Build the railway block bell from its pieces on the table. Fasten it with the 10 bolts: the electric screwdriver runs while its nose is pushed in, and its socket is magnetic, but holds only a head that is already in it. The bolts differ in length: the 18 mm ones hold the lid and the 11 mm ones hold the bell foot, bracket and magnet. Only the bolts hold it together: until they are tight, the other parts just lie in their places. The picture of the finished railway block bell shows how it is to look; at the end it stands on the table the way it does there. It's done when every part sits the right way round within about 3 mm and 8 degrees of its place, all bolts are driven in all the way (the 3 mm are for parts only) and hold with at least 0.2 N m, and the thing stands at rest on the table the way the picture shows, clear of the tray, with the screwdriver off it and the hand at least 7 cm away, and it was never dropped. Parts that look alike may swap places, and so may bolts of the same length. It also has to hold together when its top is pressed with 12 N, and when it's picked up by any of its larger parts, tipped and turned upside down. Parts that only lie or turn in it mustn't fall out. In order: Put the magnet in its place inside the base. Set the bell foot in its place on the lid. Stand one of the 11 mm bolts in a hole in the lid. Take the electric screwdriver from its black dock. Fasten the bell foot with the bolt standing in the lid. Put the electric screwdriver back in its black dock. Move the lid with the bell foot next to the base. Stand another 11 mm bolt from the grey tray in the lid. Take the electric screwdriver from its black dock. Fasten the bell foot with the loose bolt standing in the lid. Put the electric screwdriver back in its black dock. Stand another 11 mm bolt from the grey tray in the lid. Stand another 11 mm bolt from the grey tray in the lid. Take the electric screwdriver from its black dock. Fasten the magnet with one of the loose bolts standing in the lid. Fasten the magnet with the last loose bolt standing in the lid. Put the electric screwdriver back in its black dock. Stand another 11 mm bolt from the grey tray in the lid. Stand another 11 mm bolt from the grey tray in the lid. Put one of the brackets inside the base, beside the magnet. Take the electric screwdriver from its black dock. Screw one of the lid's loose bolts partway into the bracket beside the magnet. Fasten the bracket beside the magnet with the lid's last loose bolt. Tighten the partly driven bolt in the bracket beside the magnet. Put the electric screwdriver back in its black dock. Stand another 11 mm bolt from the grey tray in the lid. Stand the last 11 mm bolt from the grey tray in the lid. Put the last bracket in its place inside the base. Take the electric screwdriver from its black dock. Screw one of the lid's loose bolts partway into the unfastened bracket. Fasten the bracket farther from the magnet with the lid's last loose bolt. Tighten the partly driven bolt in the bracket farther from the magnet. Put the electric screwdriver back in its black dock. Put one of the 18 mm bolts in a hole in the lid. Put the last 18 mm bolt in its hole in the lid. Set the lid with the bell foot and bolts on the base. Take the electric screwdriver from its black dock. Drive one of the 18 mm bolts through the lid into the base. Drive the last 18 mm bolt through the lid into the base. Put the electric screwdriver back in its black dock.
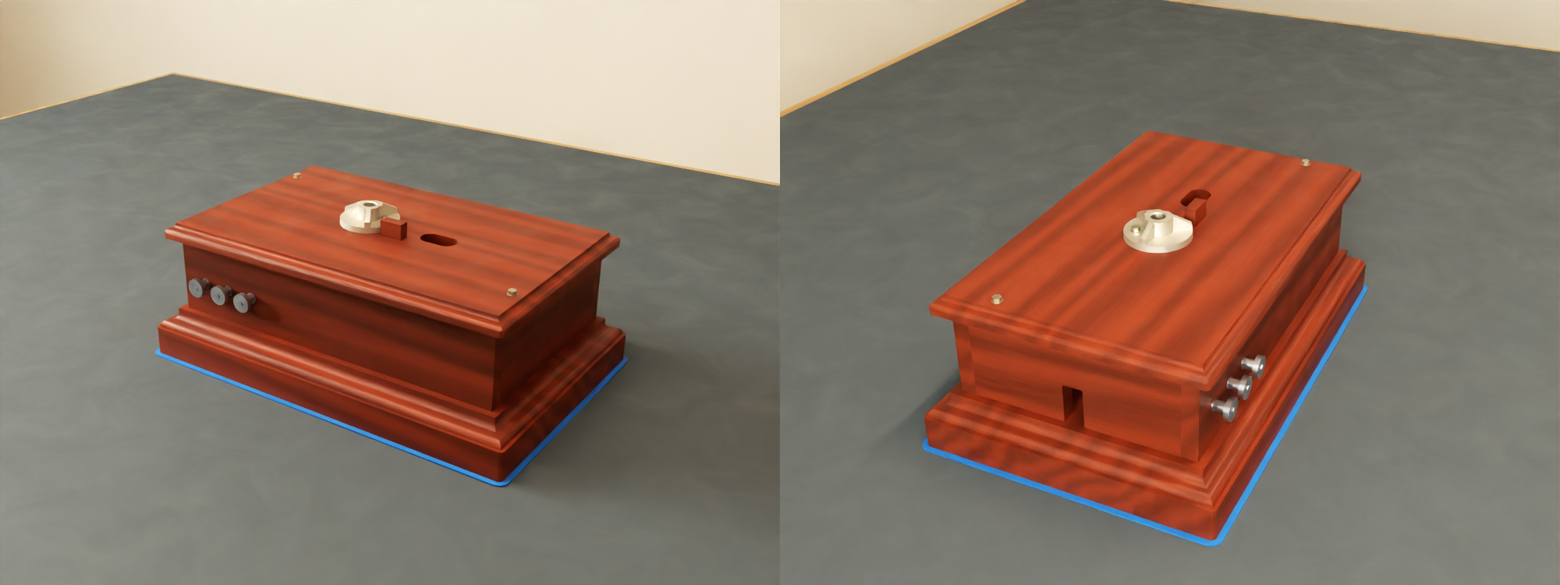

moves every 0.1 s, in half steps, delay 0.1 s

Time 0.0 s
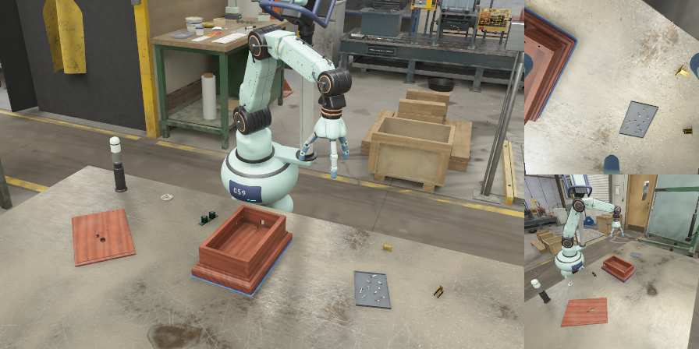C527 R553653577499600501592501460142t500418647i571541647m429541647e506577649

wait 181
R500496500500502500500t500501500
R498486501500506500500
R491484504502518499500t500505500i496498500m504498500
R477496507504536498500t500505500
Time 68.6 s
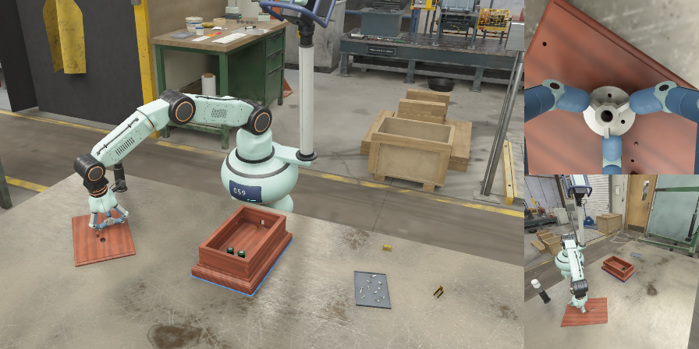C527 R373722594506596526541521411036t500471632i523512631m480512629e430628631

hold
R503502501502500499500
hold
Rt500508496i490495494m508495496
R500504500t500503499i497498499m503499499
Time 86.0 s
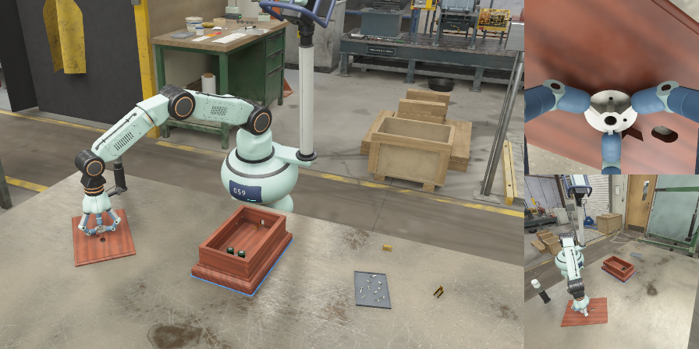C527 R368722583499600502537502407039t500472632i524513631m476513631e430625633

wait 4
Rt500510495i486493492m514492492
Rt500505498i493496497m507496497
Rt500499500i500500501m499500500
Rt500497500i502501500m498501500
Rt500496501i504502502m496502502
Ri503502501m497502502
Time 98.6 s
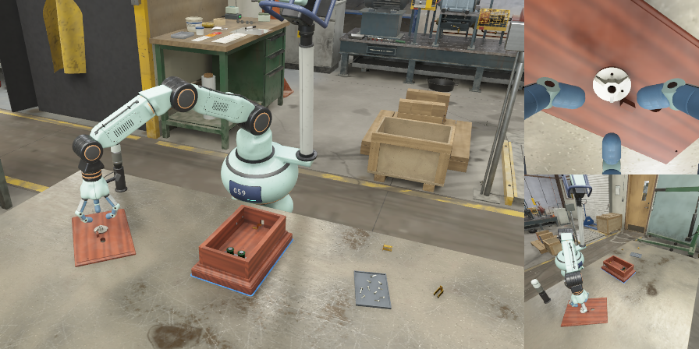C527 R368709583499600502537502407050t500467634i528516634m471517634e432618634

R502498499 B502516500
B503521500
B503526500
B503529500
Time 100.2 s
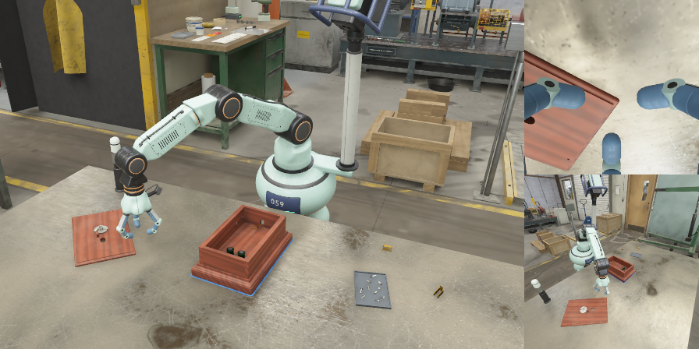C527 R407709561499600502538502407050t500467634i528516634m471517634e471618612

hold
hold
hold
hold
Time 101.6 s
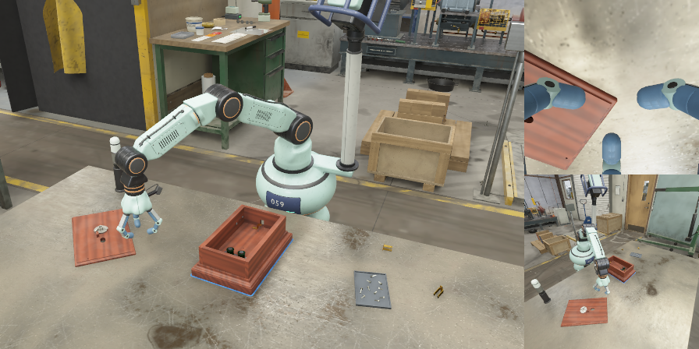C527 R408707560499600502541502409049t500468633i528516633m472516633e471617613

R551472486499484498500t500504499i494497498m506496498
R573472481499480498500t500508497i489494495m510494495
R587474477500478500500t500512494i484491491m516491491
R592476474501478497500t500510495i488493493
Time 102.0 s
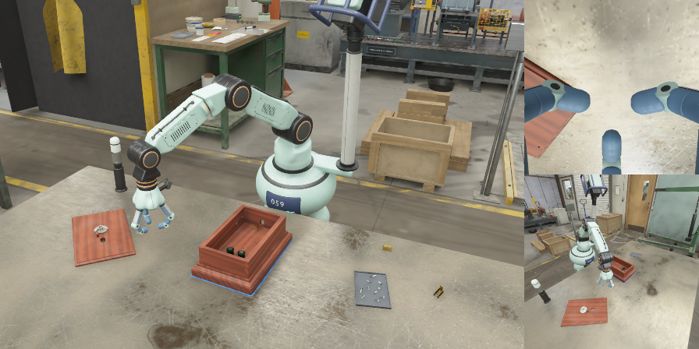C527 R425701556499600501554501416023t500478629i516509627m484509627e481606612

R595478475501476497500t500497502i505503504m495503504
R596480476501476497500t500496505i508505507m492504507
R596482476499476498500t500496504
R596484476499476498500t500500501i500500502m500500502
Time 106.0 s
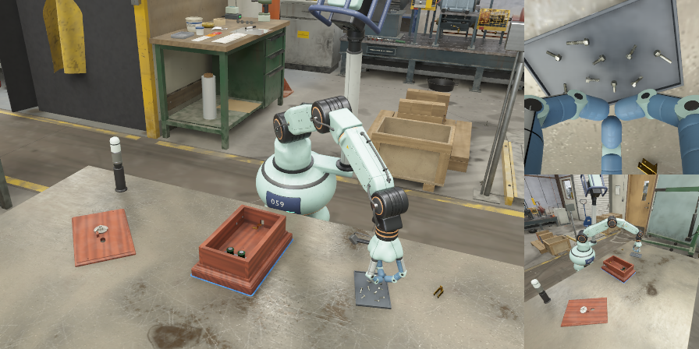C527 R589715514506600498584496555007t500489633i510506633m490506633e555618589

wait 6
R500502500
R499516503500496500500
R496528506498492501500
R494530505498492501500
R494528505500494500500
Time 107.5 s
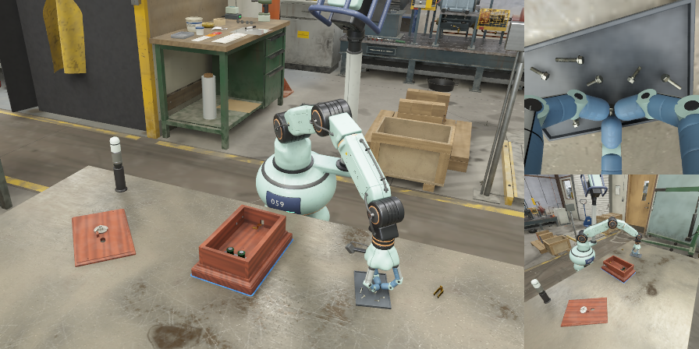C527 R588724515506600497580497560007t500489633i510506633m490506633e555621588

hold
hold
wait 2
R500506500
R500510500
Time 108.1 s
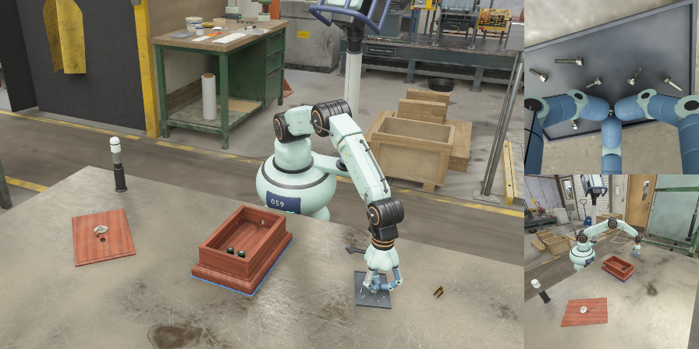C527 R588724515506600497580497560007t500489633i510506633m490505632e555621588

R500512500
R500512500
Rm498501503
hold
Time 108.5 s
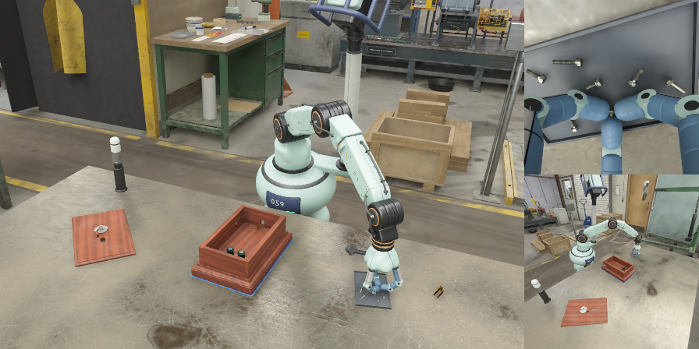C527 R589725515506600497580497560006t500489632i510506632m492505630e555621588

Rm497501504
Ri496497500m501499503
Rm502499503
hold
Ri501500500m502499503
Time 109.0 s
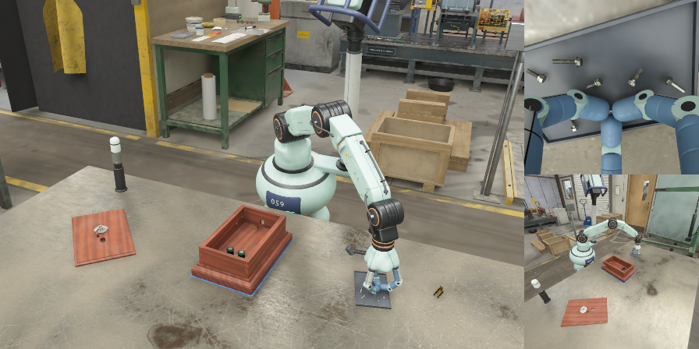C527 R589724515506600497580497560003t500489633i508505633m494503630e555621588

Rm502499503
R498510501
Rt500503498i495498497m500500501
Rt500504498i493497497m501500500
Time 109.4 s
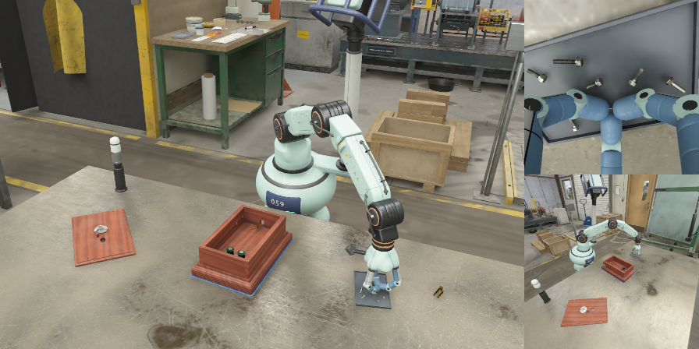C527 R588725515506600497580497560001t500489632i509504632m496502629e555621588

hold
Ri494497497
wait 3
Rm502500500
hold
R500502500
R500490500
R491470504503504501500t500503498
R476450514504508503500t500504498i494497496m503499498
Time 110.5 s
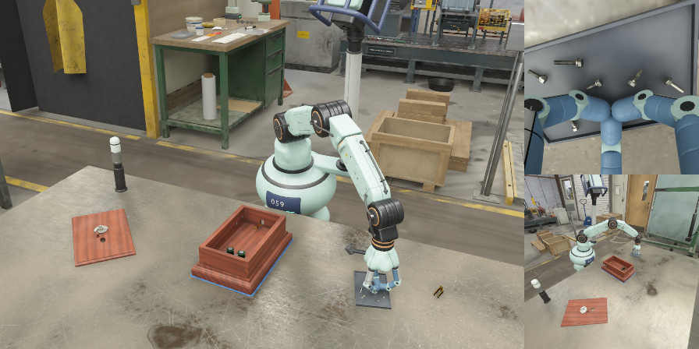C527 R588723515506600497580497559000t500490632i508504633m495503631e554619589

R460440527505512502500t500504497m504498497
R445438537508514503500t500505497i493496495m505498497
R438438545508514503500i492496494
R437442548509514504500t500506496m506497496
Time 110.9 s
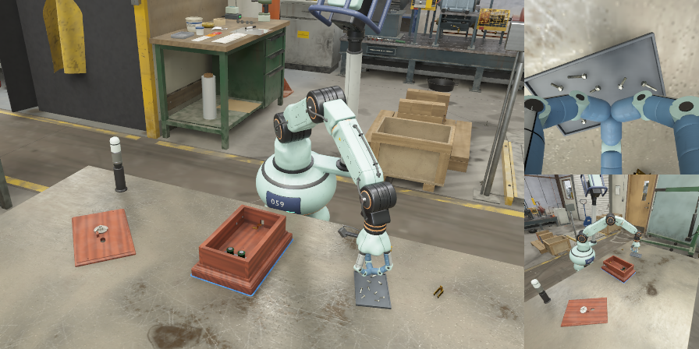C527 R578710522504600501586496552000t500490632i507504633m495503630e548606595

R433446549509516504500i491495493m506496496
R431448550509516504500t500506495i490494492m507496495
R430452553510516506500t500507495
R430456553510516506500t500508494i489494491m508495494
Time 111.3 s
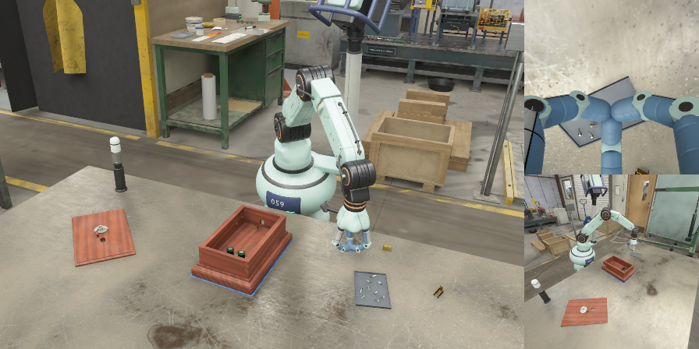C527 R562697534501600507592496539000t500490633i507504633m495503630e540593604

R428464552510518506500i488493490m509495493
R426470553510518506500i488493489
R422476555510518506500t500509493i487493488m510494492
R421484557511518508500i487492488
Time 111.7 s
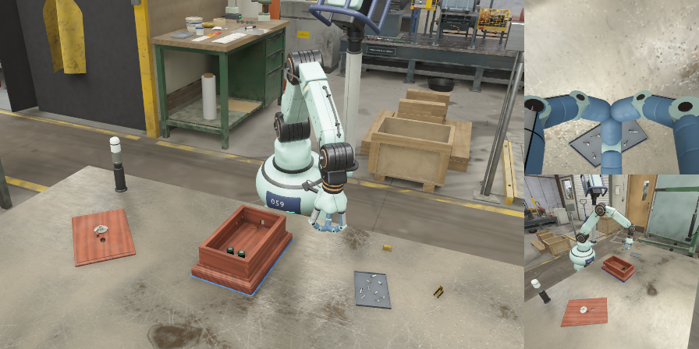C527 R547690545499599512596498528000t500490633i507504633m495503630e532585613

R421490556509518509500t500510492i486492487m511494491
R421494553509518509500t500511492i485492487m512493491
R422496555509520509500t500511491i485491486m512493490
R421500557509518509500
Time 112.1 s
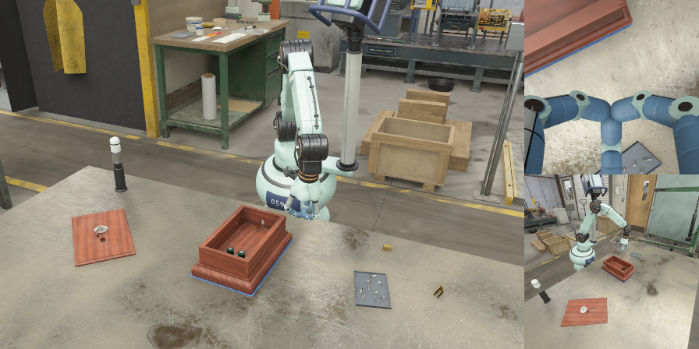C527 R530688557495598519599502514000t500490633i507504633m495502630e526580621

R421502557509516509500i484491485
R421504556509518509500
R421506556506516508500
R420508558506516508500
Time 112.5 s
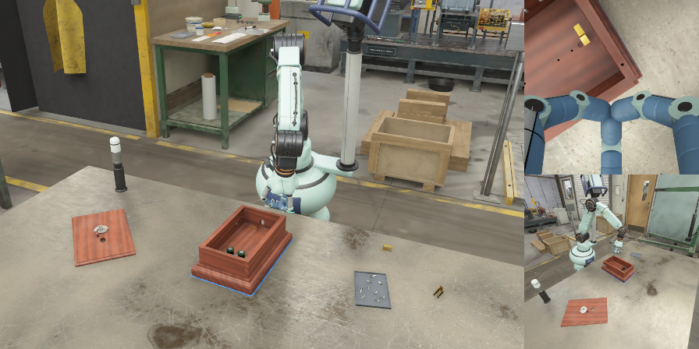C527 R513689570493597525600507500000t500490633i507504633m495502630e522577626

R421512557507516510500
R430514548506512508500
R442516540505510506500
R452516533504510507500
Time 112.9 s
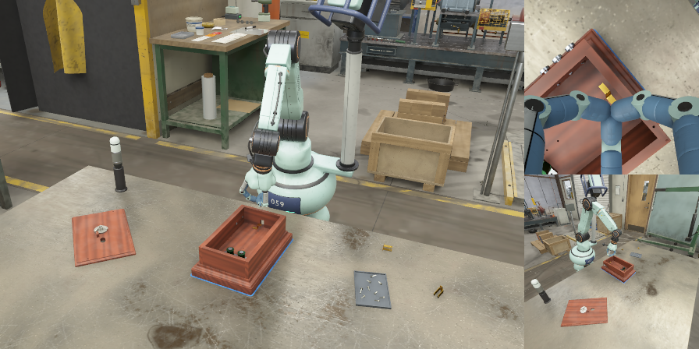C527 R496691582491595530599512490000t500490633i507504633m495502630e518576629

R464516522504508507500m512493491
R476514514503506505500
R488512508
hold
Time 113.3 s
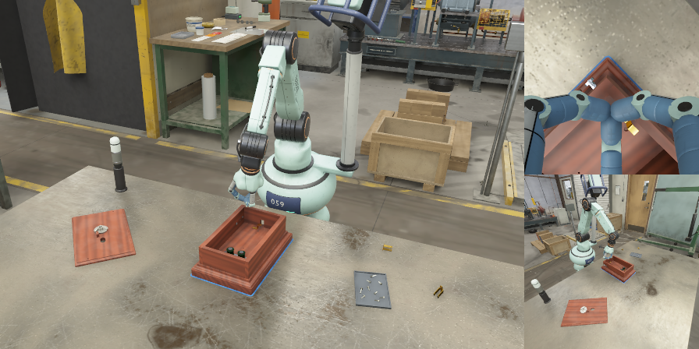C527 R489694587489594532597516485000t500490633i507504633m495502630e516577628

R498500501501500502500
hold
Rm511493491
hold
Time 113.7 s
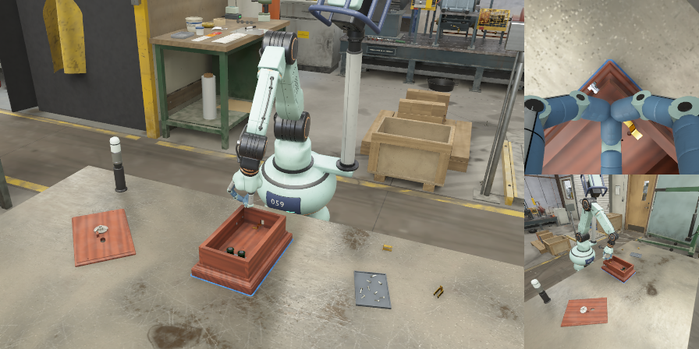C527 R489695587489594533597517485000t500490633i507504633m495502630e516577628

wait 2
R500502500t500511492i485492487
R499508503t500509493i488493489m510495493
R498516505t500508494i489494490m508496494
R497518508t500507495i490495492m507496495
R497518508t500506495i491495492
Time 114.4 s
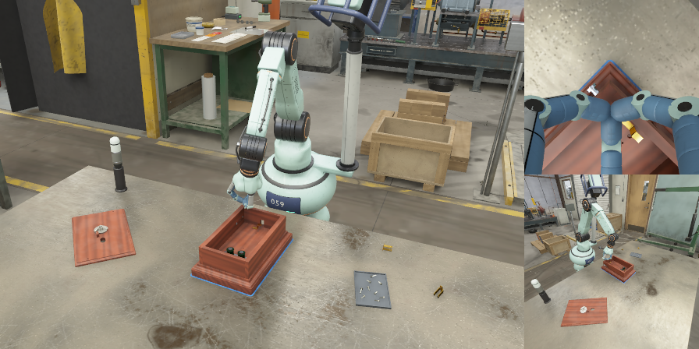C527 R489697588489594533597517485000t500490633i507504633m495502630e515578627

R500514504m506497496
R501512502i492496493
R500508500497500499500m505497496
R500504500t500505496i493496494m504498497
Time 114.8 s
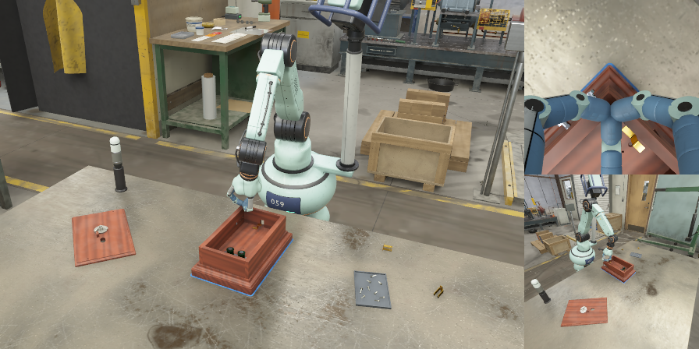C527 R488700589489594533597517485000t500490633i507504633m495502630e515578626

R500500500500500500500t500502499i497498498m502499499
Rt500499500i501500500m499500500
R500502500t500497500i502501500m498501500
Ri502501500
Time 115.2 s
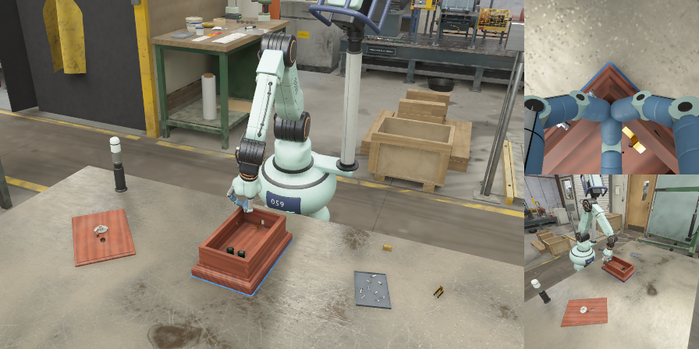C527 R488700589489594532597517485000t500490633i507504633m495502630e515578626

hold
R500500500t500501500
Rt500501500m499501501
R501500497m498501501
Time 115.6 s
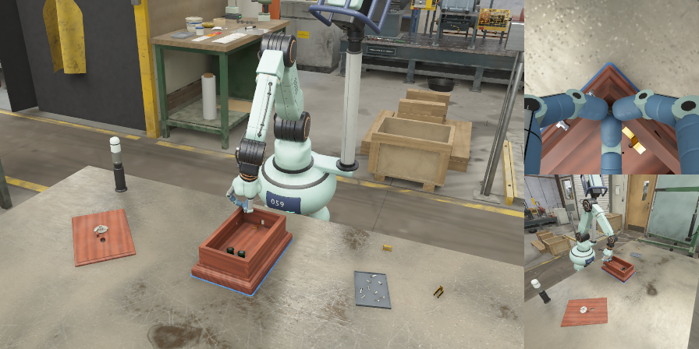C527 R488700589489594532597517485004t500488633i509505633m494503630e515578626

hold
R501500497i501501500m498501501
Rm498501501
hold
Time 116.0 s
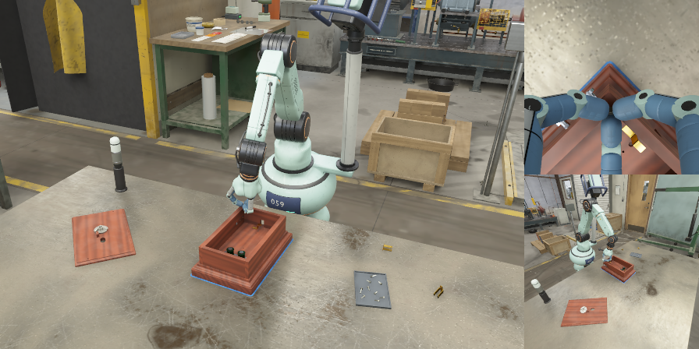C527 R489700588489594532597517485005t500488633i509505633m492504631e515578625

R502500499m499501501
Ri500500499m499501501
R499500498m499501501
R499500498
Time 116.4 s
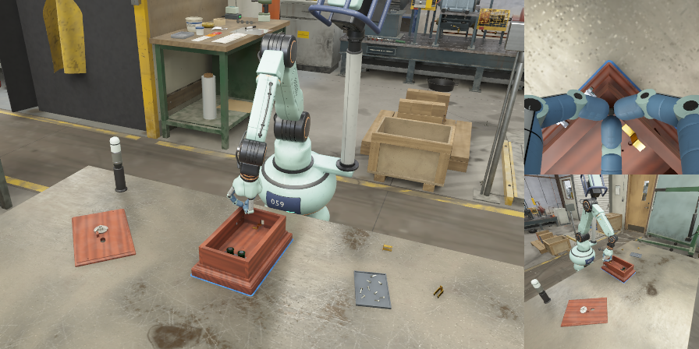C527 R489700588489594532597517485006t500488633i510506633m491505632e515578625

hold
R502502499
hold
hold
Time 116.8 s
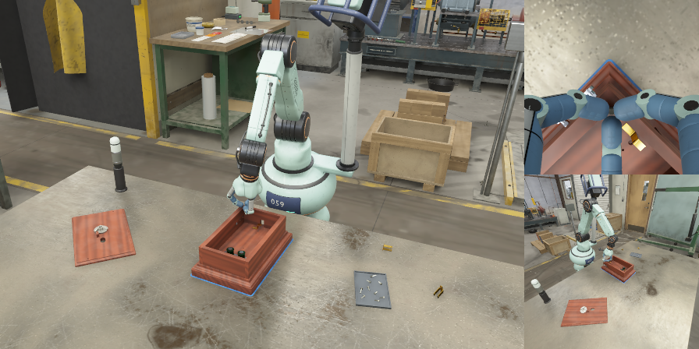C527 R489701588489594532597517485007t500489633i510505632m490506632e515579625

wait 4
R500502500
R498504501
hold
hold
Ri500500501
hold
Rt500499501
Rt500504501i496498501m504498501
hold
Rt500504500i496498500
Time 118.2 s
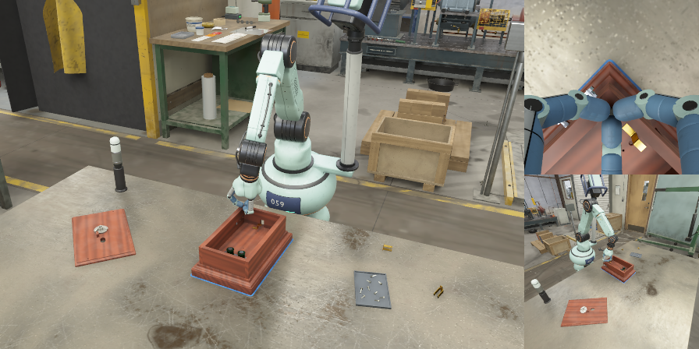C527 R489701588489594532597517485002t500492632i508504633m492505633e515579625

Rt500504500i496498500m501499499
Rt500501499i497499498m503498497
Rt500503497i495498496m505497495
hold
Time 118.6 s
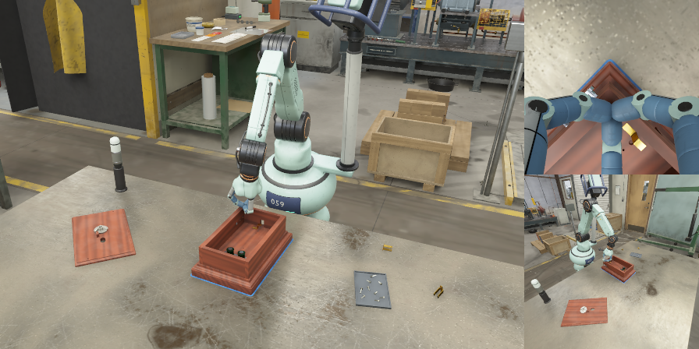C527 R489701588489594532597517485000t500492632i507504632m493504633e515579625

R500504500t500503498m505497497
hold
hold
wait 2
R500498500
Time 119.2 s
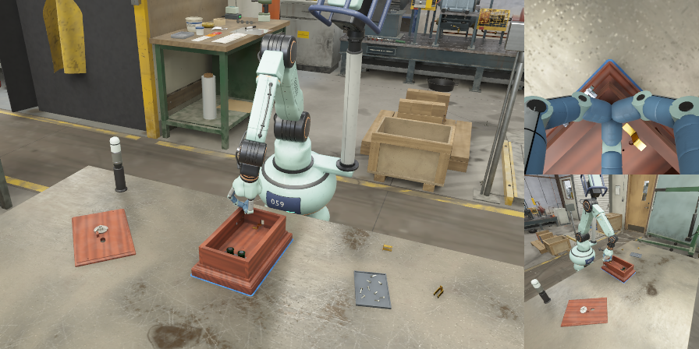C527 R489701588489594532597517485000t500492632i507504632m493504632e515579625

R501490502
R500478500i495497497m505497496
R498466501i495497496
R479470504495514503500t500504497i494496495m506496495
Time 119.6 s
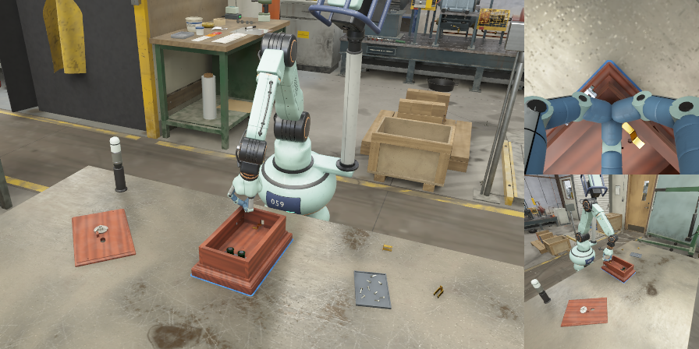C527 R489696588489594532597517485000t500492632i507504632m493504633e516577628

R455480509488534508500m507496495
R434492515487546509500i493496495
R422500519486548507500
R420506518486548507500
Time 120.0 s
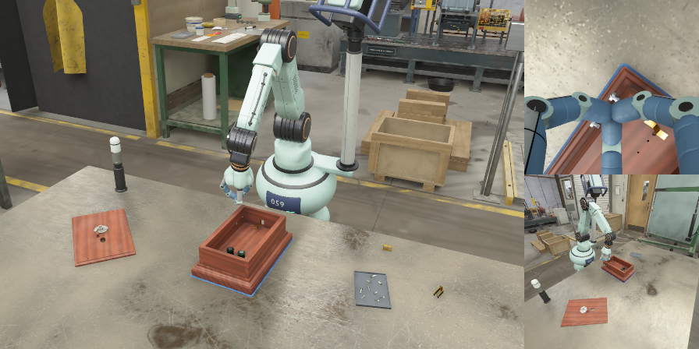C527 R478694590492596527589519458000t500492632i507504632m493504633e512576632

R420510520487548509500
R420514520487550506500
R422514519487550505500
R421512517487552506500i494495495
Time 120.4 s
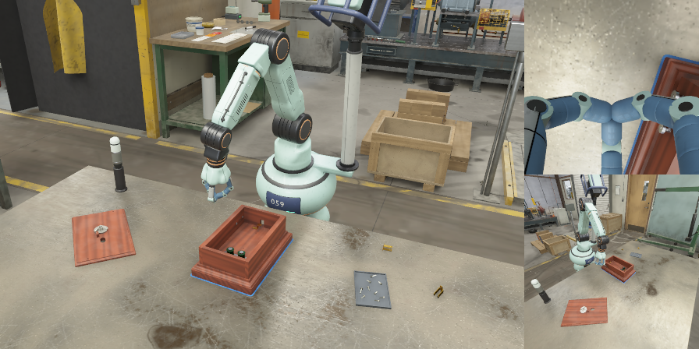C527 R460696594497598519566516426000t500492632i507504632m493504633e505578632

R422512519488552504500
R424512518487552502500
R422514519487554502500t500505497
R427514519489554501500
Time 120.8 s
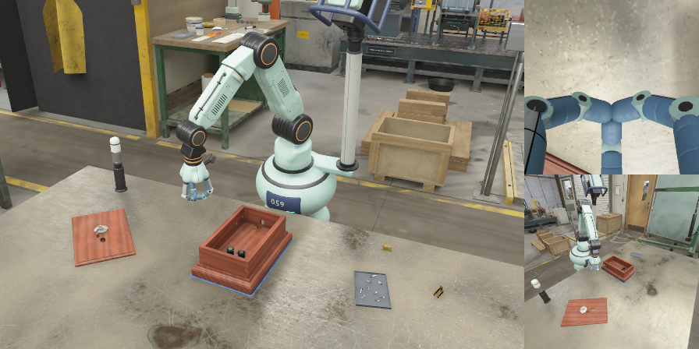C527 R443699598501600510530509405000t500492632i507504632m493504633e495582632

R429512520489554501500
R429512520490556498500
R429512520489556496500
R427514519491556496500
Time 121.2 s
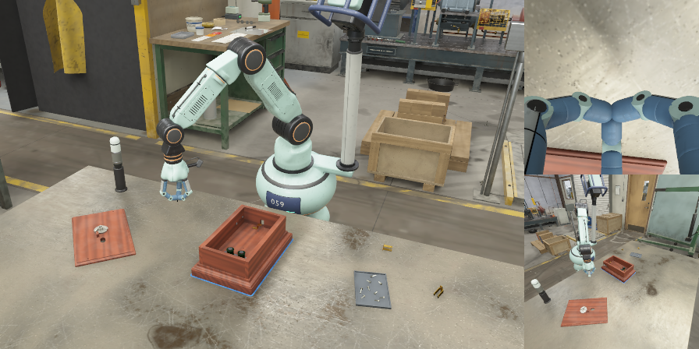C527 R425702603505600500483501402000t500492632i507504632m493504633e485587633

R426512517492554493500
R424512518492554493500
R422516519492554493500
R424516518494552492500
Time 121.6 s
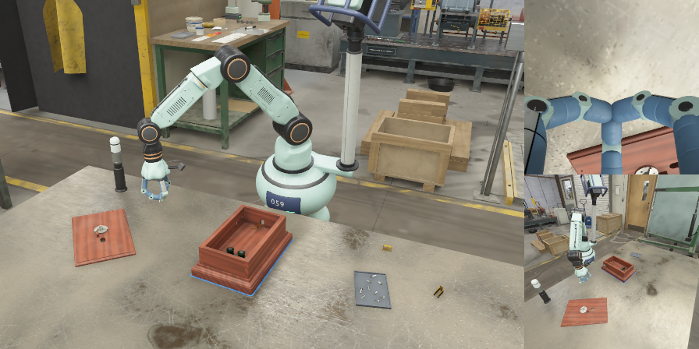C527 R411705606509599492448498415000t500492632i507504632m493504633e472595636

R424514518493552490500
R426514517495552489500
R424514518494550487500
R421516517494550487500
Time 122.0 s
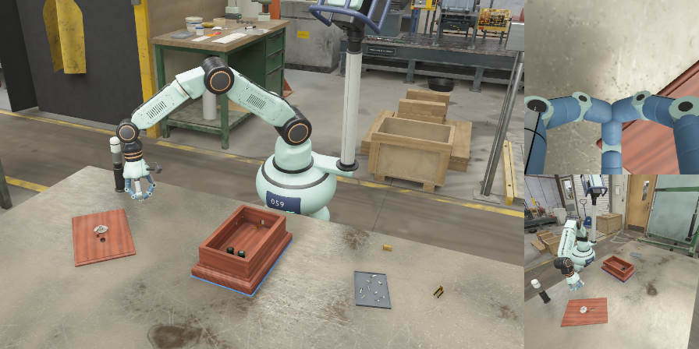C527 R394708610513598484419501442000t500492632i507504632m493504633e459608640

R420518518495548487500
R423518516497546486500
R428518514498542487500
R443520511497536490500
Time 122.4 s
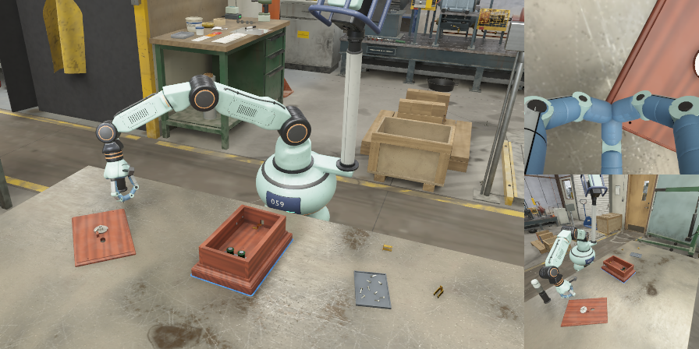C527 R375712614517596476403511478000t500493632i507504632m493504633e447628645

R456520511497532490500
R472520507496522493500
R487518505498514496500
R495512503499508498500
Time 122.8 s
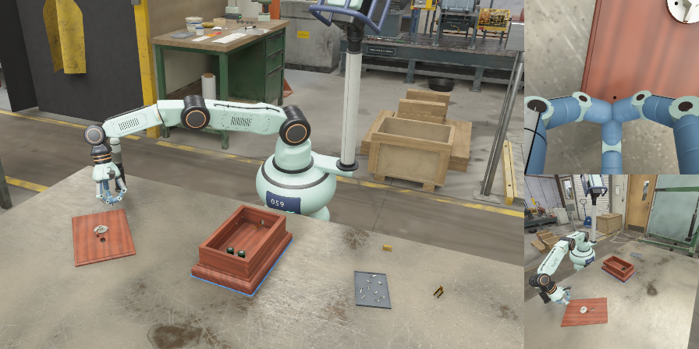C527 R369716616518594472402517494000t500493632i507504632m493504633e442642649

hold
hold
hold
hold
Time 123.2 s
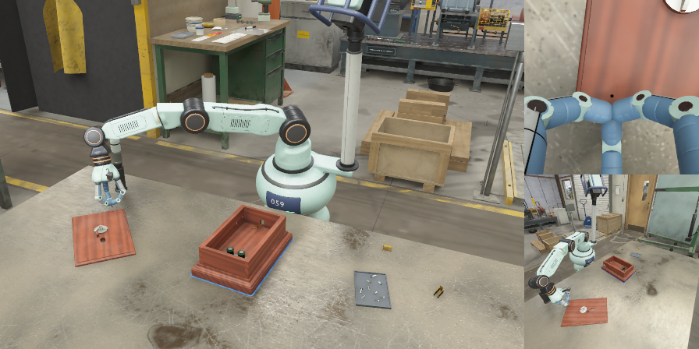C527 R369717616517594471402517497000t500493632i507504632m493504633e442642649

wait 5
Ri493496495m507496494
R502506495
R506512490
R504512491
R502510495500502500500
